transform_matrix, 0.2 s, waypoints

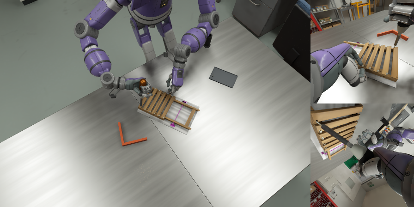R 448 -350 185, 97 25 3, -23 92 -30, 0, tips 36 65 102, 20 37 70, 6 35 70, -9 32 64. L 402 -216 56, -15 -40 -90, -94 35 0, 3, tips 17 -34 106, 18 -61 108, 6 -44 74, -10 -41 66. Base. Camera 899 -590 1100, -39 22 -89, 55 84 -3
right matrix: 0.104 -0.233 0.967 0.448 -0.284 0.925 0.254 -0.350 -0.953 -0.301 0.030 0.185; gripper: 0.000; thumb: 0.036 0.065 0.102; index: 0.020 0.037 0.070; middle: 0.006 0.035 0.070; ring: -0.009 0.032 0.064
left matrix: -0.311 -0.938 -0.151 0.402 -0.849 0.345 -0.400 -0.216 0.428 0.004 -0.904 0.056; gripper: 0.003; thumb: 0.017 -0.034 0.106; index: 0.018 -0.061 0.108; middle: 0.006 -0.044 0.074; ring: -0.010 -0.041 0.066
base: 0.000 0.000 0.000

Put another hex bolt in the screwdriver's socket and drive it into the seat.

right matrix: 0.097 -0.235 0.967 0.448 -0.285 0.924 0.254 -0.350 -0.953 -0.301 0.023 0.183; thumb: 0.034 0.071 0.099; index: 0.022 0.045 0.055; middle: 0.006 0.045 0.056; ring: -0.011 0.044 0.054
left matrix: -0.312 -0.938 -0.152 0.402 -0.848 0.347 -0.402 -0.216 0.429 0.004 -0.903 0.056; index: 0.018 -0.060 0.107; middle: 0.007 -0.043 0.074
